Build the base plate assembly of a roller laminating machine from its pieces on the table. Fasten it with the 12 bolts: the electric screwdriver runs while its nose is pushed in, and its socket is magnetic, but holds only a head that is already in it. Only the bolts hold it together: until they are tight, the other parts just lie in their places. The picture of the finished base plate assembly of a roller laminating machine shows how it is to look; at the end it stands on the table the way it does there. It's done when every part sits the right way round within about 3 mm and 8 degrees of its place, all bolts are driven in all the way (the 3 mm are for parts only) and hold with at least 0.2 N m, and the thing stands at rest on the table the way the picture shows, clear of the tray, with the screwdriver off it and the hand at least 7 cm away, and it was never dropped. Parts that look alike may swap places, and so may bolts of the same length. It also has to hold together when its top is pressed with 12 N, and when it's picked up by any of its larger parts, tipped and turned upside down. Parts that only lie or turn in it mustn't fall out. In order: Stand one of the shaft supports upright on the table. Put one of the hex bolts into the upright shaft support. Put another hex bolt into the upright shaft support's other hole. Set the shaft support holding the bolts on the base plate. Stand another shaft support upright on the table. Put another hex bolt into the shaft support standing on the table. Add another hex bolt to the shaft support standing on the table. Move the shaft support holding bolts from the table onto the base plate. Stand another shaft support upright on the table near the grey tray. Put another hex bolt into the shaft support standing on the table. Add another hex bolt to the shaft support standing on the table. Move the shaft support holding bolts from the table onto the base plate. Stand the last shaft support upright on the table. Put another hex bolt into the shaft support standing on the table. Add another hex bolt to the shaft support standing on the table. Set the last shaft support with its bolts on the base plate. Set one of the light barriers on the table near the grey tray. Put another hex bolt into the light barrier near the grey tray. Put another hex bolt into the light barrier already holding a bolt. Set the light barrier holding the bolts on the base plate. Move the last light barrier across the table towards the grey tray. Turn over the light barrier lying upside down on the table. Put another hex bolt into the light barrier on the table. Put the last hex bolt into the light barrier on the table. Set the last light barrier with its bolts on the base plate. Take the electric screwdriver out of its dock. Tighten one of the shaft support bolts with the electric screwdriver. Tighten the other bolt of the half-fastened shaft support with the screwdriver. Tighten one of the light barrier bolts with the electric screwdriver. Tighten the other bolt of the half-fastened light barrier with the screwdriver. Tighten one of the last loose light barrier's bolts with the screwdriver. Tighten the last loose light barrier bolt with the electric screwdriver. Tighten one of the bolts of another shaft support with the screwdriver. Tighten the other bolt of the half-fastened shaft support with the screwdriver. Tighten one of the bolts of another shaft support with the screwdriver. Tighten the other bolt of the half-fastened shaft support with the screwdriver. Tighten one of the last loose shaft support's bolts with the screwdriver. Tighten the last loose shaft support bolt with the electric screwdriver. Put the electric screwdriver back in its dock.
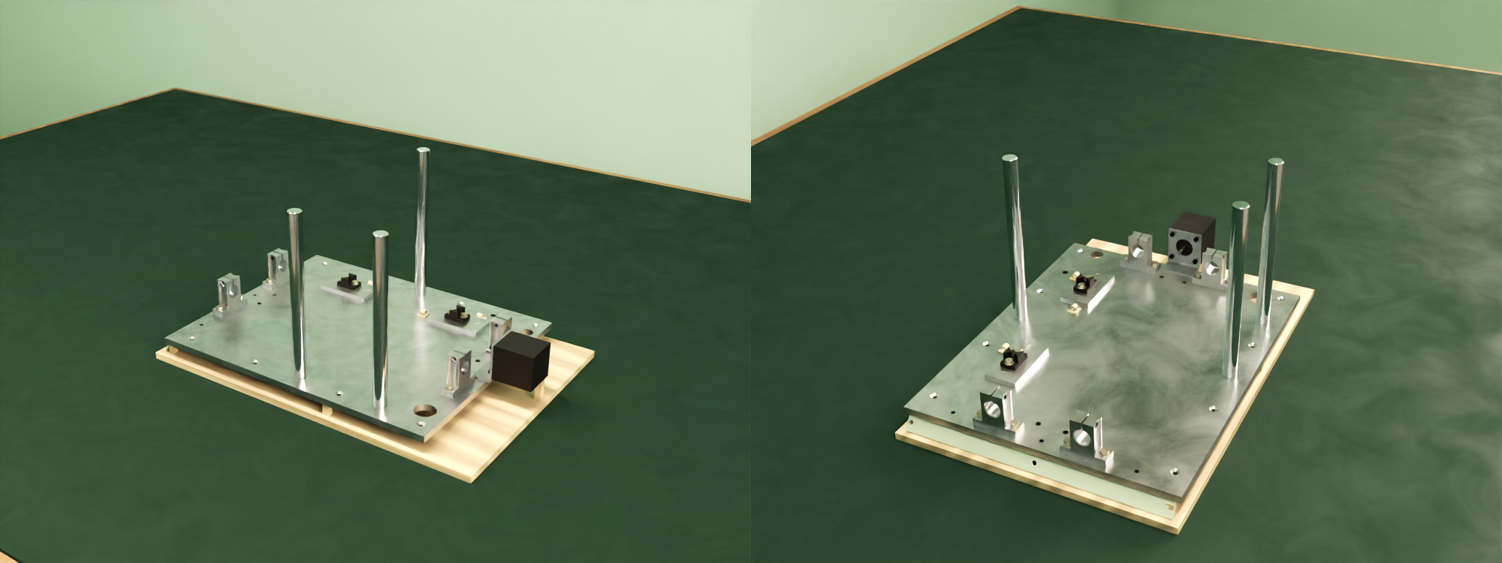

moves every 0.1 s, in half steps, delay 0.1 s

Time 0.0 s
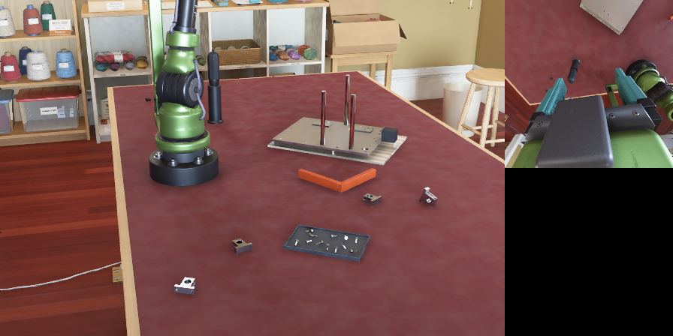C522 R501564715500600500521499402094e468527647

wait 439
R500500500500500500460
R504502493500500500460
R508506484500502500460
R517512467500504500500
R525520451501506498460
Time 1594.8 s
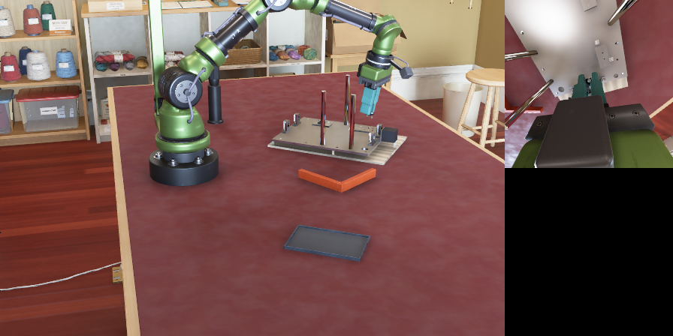C522 R577635682485598509554500584012e515556657

R492532545501486498500
R493526531501492498500
R496516515
R497510503
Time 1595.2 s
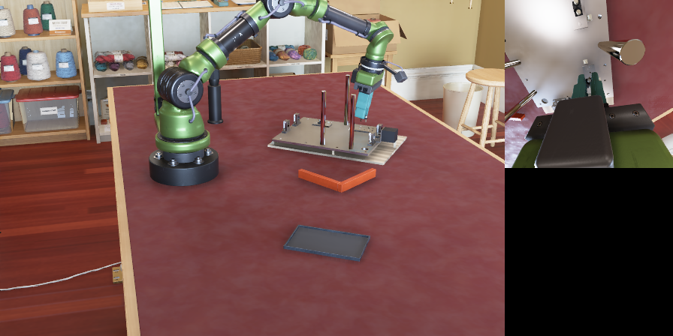C522 R575641691485599508546500589012e515559661

hold
hold
hold
hold
hold
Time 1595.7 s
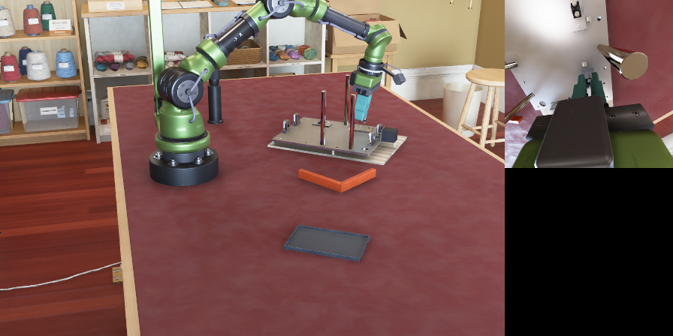C522 R575642691485599508546500589012e515559661

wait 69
R500502500
R500506500499500502500
R501510498
R501512498
R500514500
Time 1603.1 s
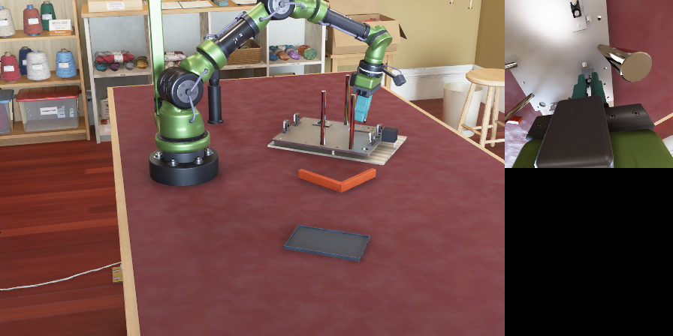C522 R575643691484598508546500589012e516560661

R500514500
R500510500
R500510500
R500510500
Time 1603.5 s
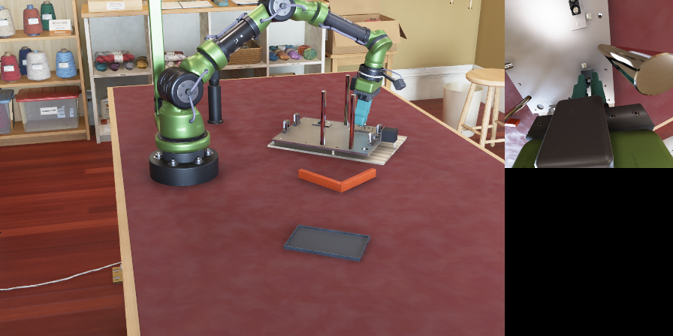C522 R575646691484598508546500589012e516561662

R500510500
R500510500
R500508500
hold
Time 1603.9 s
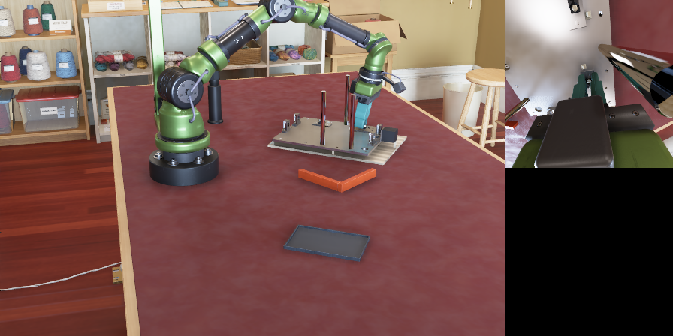C522 R575648691484598508546500589012e517562662

hold
hold
hold
hold
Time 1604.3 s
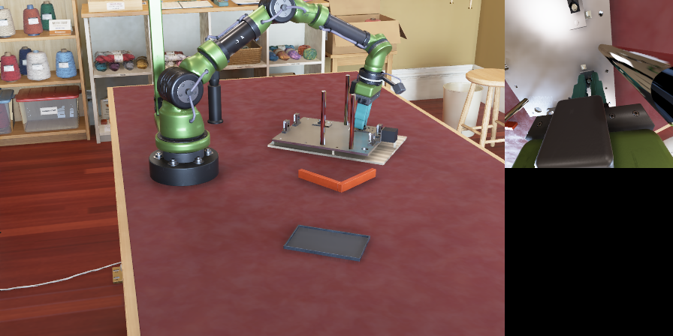C522 R575648691484598508546500589012e517562662

hold
hold
hold
hold
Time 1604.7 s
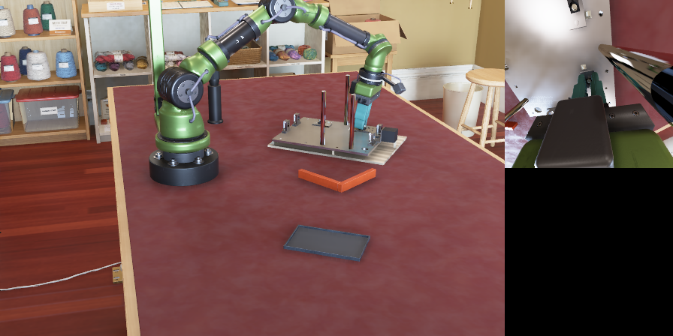C522 R575648691484598508546500589012e517562662

hold
hold
hold
hold
hold
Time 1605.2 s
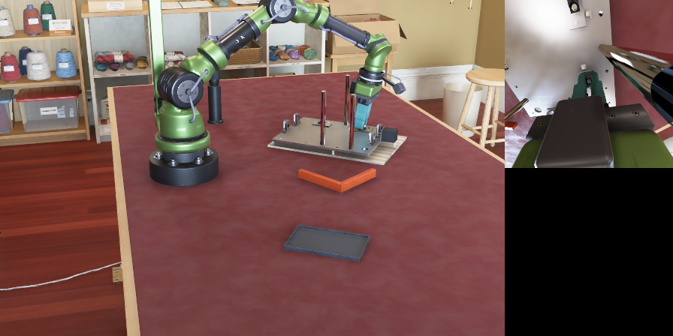C522 R575648691484598508546500589012e517562662

hold
hold
hold
hold
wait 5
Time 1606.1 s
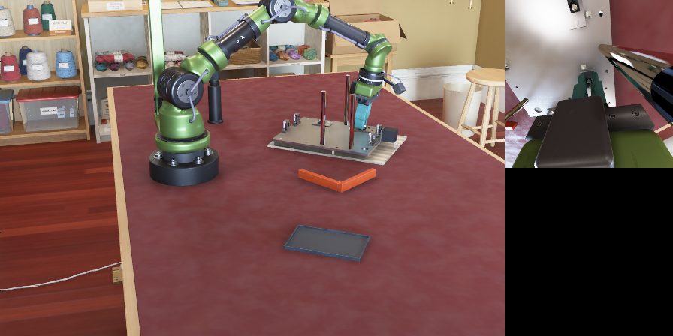C522 R575648691484598508546500589012e517562662

hold
hold
hold
hold
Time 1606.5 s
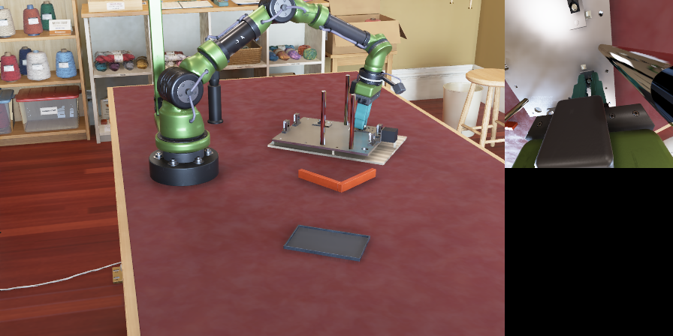C522 R575648691484598508546500589012e517562662

hold
hold
hold
hold
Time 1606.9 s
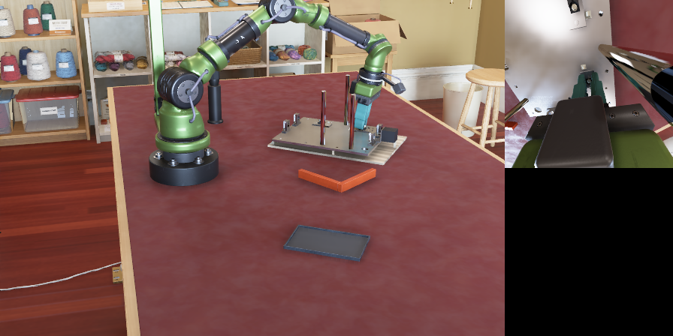C522 R575648691484598508546500589012e517562662

hold
hold
hold
hold
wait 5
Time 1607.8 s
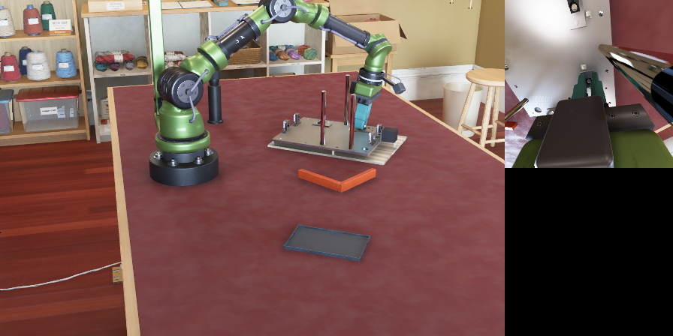C522 R575648691484598508546500589012e517562662

hold
hold
hold
hold
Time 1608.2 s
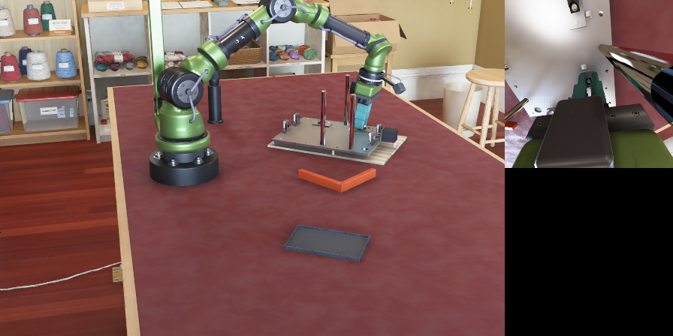C522 R575648691484598508546500589012e517562662

hold
hold
hold
hold
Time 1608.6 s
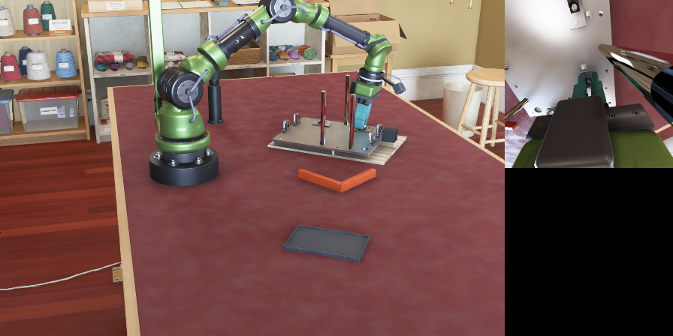C522 R575648691484598508546500589012e517562662

hold
hold
hold
hold
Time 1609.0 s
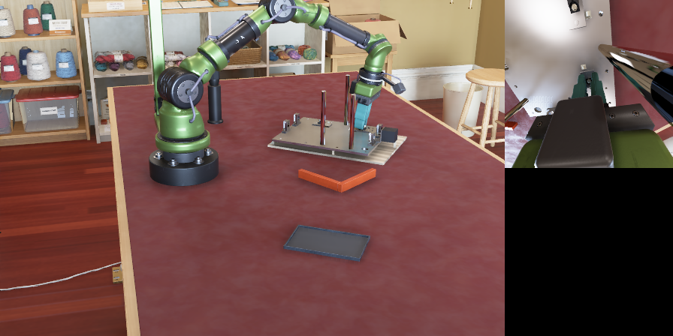C522 R575648691484598508546500589012e517562662

hold
hold
hold
hold
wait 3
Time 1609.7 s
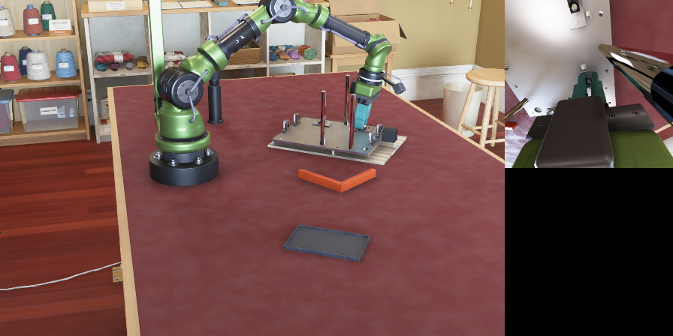C522 R575648691484598508546500589012e517562662

hold
hold
hold
hold
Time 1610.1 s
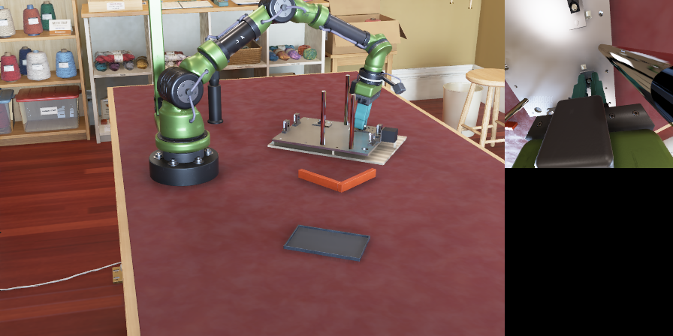C522 R575648691484598508546500589012e517562662

R500502500500500500514
R500502500500500500509
hold
hold
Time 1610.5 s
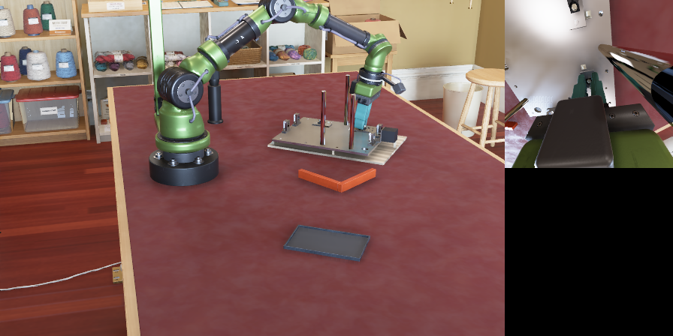C522 R575648691484598508546500589018e517562662

hold
hold
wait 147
R500496500
R500492500
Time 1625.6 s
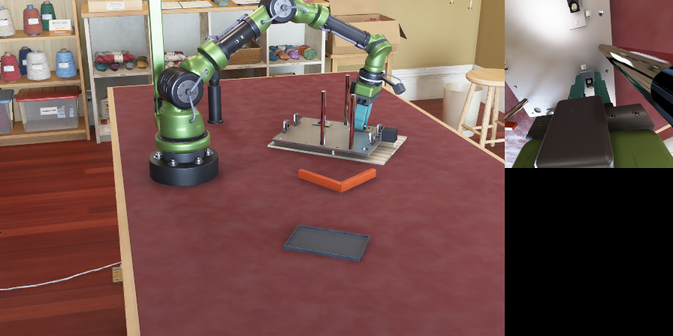C522 R575648691484598508546500589021e517562662

R500484500
R498476499500500500540
R497466497500502500540
R493458496503506500540
